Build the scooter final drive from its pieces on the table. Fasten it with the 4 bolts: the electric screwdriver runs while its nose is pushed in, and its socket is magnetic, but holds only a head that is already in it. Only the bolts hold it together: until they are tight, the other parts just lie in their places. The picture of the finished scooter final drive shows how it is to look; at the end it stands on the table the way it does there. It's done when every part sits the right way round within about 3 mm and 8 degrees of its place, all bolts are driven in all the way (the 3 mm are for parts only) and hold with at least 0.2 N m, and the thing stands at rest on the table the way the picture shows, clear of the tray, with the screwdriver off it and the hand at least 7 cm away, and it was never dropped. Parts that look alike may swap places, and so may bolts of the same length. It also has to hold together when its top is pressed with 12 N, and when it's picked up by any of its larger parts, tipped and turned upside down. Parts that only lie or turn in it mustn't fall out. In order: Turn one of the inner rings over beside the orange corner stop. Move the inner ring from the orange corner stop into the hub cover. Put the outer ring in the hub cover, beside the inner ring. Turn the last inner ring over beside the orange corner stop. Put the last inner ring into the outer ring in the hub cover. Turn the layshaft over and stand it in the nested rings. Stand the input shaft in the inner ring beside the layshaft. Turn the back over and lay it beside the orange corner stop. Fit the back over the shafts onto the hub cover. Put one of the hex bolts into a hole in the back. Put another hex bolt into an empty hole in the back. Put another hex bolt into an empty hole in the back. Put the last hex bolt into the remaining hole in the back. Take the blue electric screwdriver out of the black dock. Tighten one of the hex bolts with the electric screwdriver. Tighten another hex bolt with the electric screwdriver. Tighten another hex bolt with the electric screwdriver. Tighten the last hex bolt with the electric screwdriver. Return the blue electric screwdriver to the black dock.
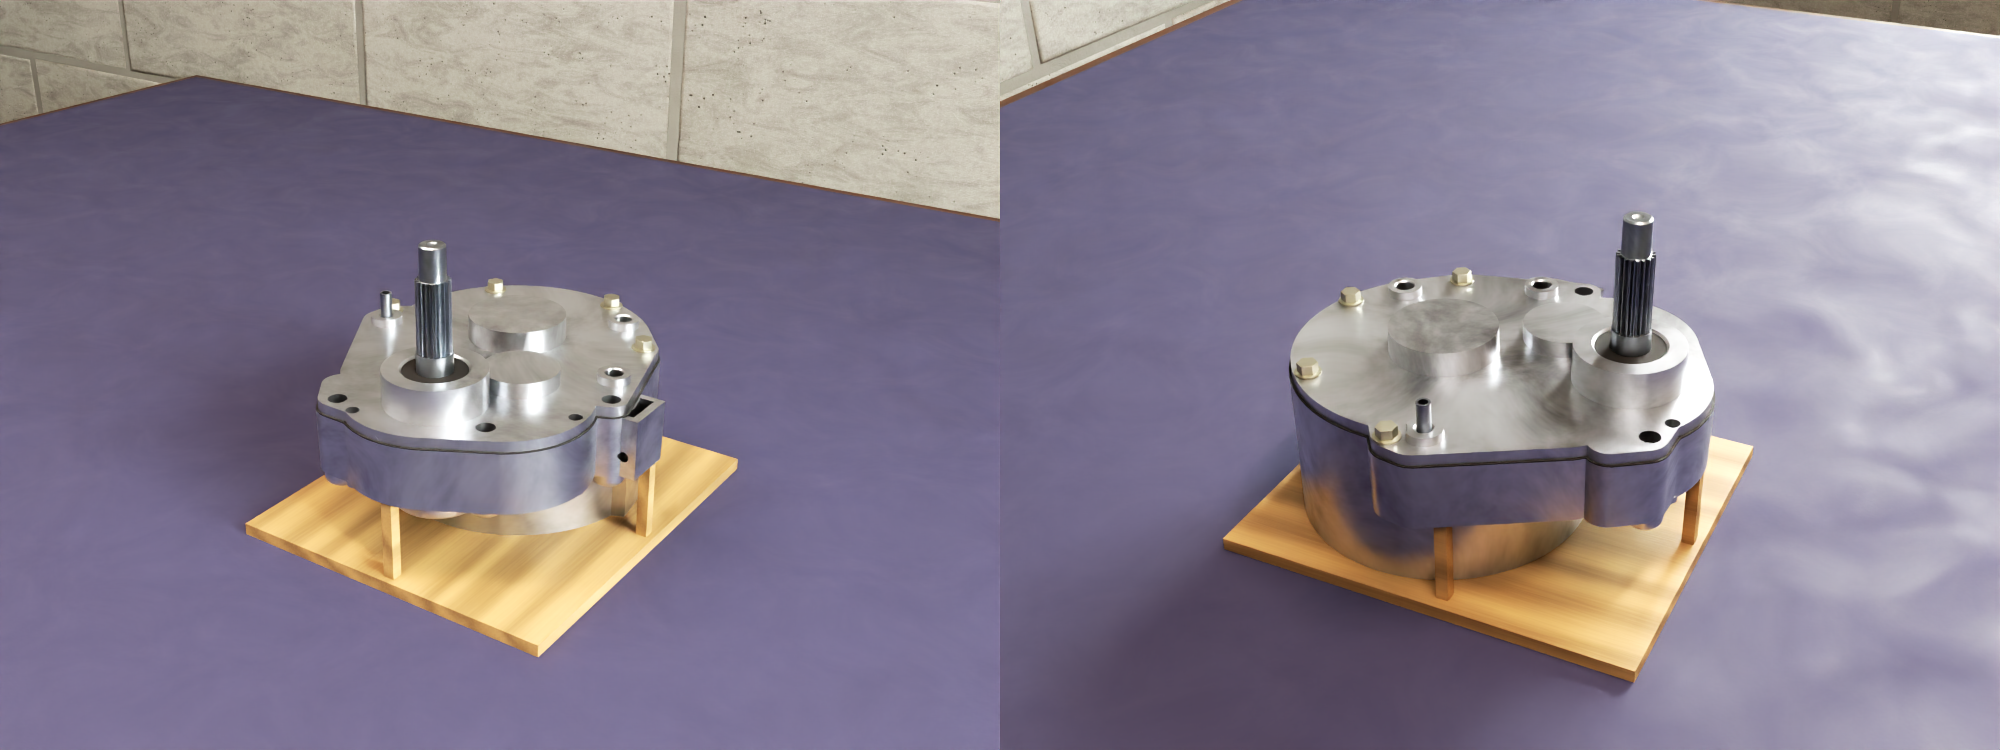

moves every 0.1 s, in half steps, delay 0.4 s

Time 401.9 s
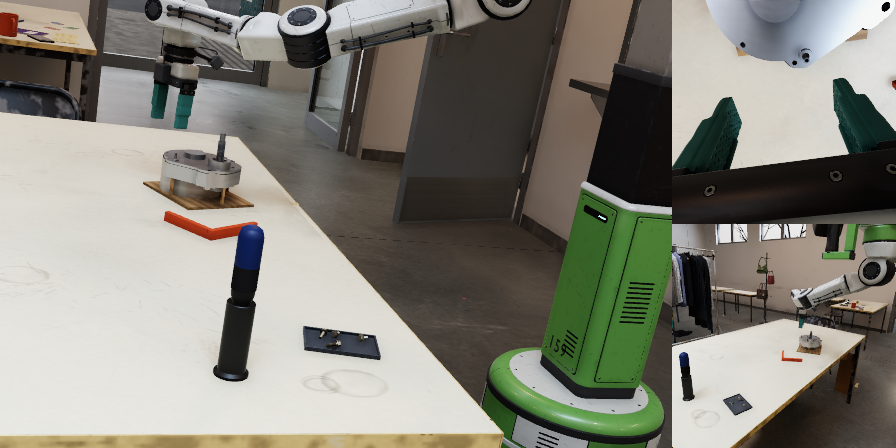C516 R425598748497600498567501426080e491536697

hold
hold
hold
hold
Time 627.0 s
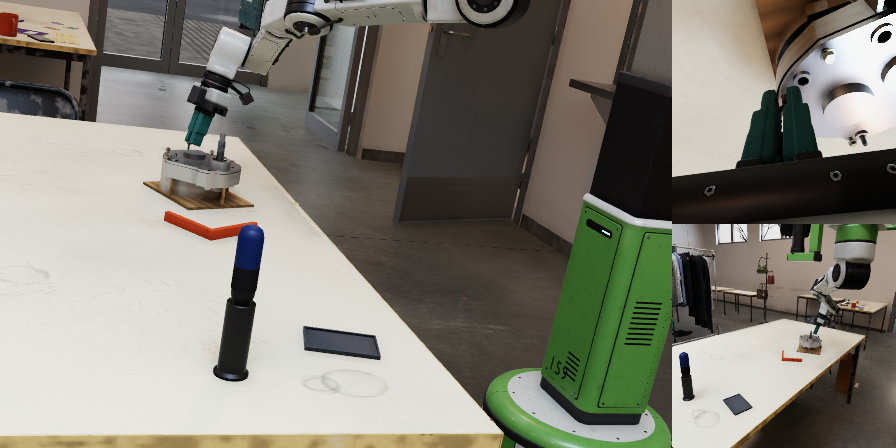C516 R436613776478596482565500424008e491523719

R499502498
R503502497
hold
R502500501
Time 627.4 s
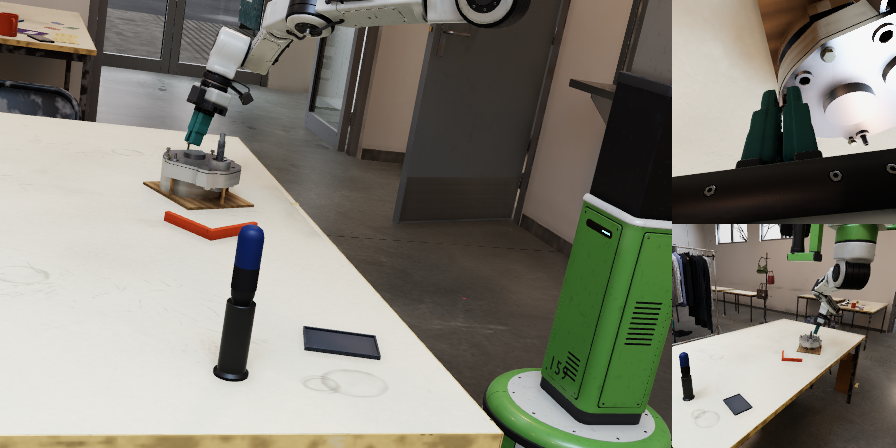C516 R436613776478596481565500424008e492524720

R501500502
hold
hold
hold
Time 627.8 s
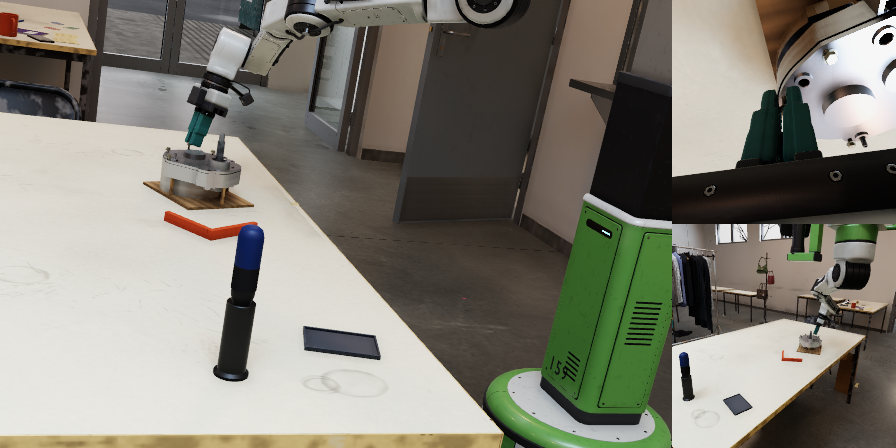C516 R436613776478596482565500424008e492524719

hold
hold
hold
hold
